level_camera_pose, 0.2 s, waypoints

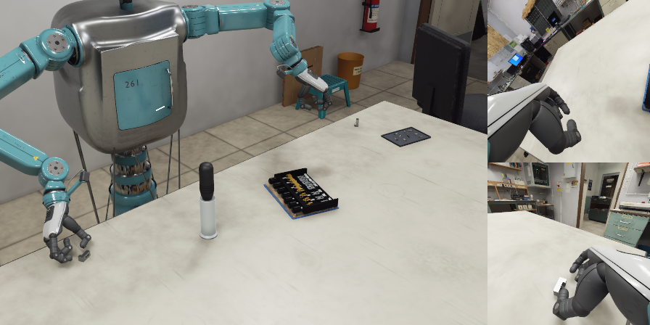R -399 810 1012, 57 79 -23, -38 0 -93, 23, tips 17 20 107, 17 74 108, 7 44 74. L 225 662 1548, 0 100 0, -99 0 14, 7, tips 18 -32 106, 18 -63 108, 7 -44 74. Base. Camera 823, 0 48 88, 100 0 0
R400703503557579477462500407023t500500500i500500500m500500500 L556665637500600500401500514007t500500500i500500500m500500500 B500500500

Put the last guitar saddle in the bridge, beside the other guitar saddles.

R404706503566571474463500407023t499501500m500499498 L556665637499600500401499513006t500501501
